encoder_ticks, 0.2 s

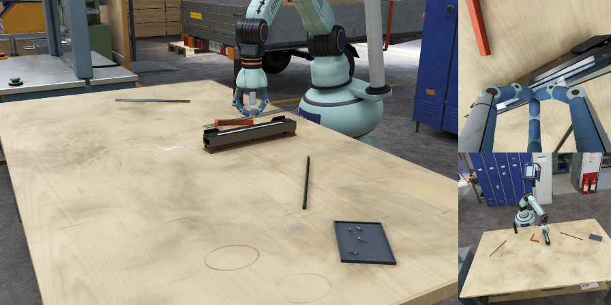R joints -32 30 87 -7 54 -90, 451 289 80, 0 1 -100, -58 82 0, 6, tips 0 -11 133, 8 5 133, -11 6 133. Torso joints 155. Base. Camera 1154 1549 489, -42 -84 -34, -89 45 -1
1683,2388,3037,1963,2662,1029,6,0,-11,133,8,5,133,-11,6,133,155,0,0,2048

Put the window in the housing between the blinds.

1675,2393,3037,1961,2659,1033,0,0,-8,131,7,4,132,-7,2,129,155,0,0,2048
